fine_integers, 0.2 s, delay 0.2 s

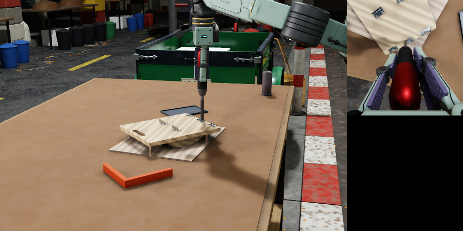R 700 103 192, 1 0 -100, 31 -95 0, 29. Base. Camera 386 1511 483, 27 -92 -28, -96 -27 -2
69994,10268,19228,31020,4884,212,2927,0,0,0

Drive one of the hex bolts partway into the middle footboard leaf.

70165,10358,19248,31048,4888,248,1499,3,-3,-1
